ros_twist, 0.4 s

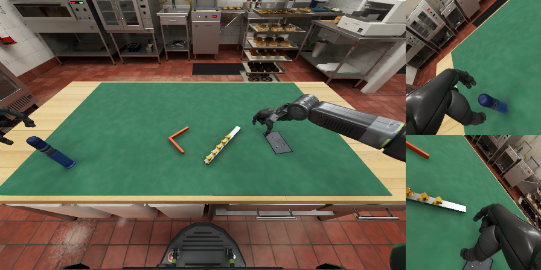R 562 -280 113, 0 -1 -100, 90 43 0, 47, tips 15 4 124, 15 89 125, 6 43 74, -10 40 66, -21 39 60. L 421 649 238, 0 -1 -100, -100 0 0, 66, tips 15 -6 125, 24 -87 126, 6 -87 126, -10 -40 66, -21 -39 59. Base. Head 0 46. Camera 102 1 593, 65 0 -76, 0 -100 0

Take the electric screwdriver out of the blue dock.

right_twist: {linear: {x: 0.000, y: 0.000, z: 0.000}, angular: {x: 0.00, y: 0.00, z: 0.00}}
right_gripper: {position: 0.047}
right_thumb: {thumb_x: 0.000, thumb_y: 0.000, thumb_z: 0.000}
right_index: {index_x: 0.000, index_y: 0.000, index_z: 0.000}
right_middle: {middle_x: 0.000, middle_y: 0.000, middle_z: 0.000}
right_ring: {ring_x: 0.000, ring_y: 0.000, ring_z: 0.000}
right_little: {little_x: 0.000, little_y: 0.000, little_z: 0.000}
left_twist: {linear: {x: 0.002, y: 0.000, z: -0.018}, angular: {x: 0.00, y: 0.00, z: 0.00}}
left_gripper: {position: 0.066}
left_thumb: {thumb_x: 0.000, thumb_y: 0.000, thumb_z: 0.000}
left_index: {index_x: 0.000, index_y: 0.000, index_z: 0.000}
left_middle: {middle_x: 0.000, middle_y: 0.000, middle_z: 0.000}
left_ring: {ring_x: 0.000, ring_y: 0.000, ring_z: 0.000}
left_little: {little_x: 0.000, little_y: 0.000, little_z: 0.000}
cmd_vel: {linear: {x: 0.000, y: 0.000}, angular: {z: 0.000}}
head: {pan: 0.00, tilt: 0.00}
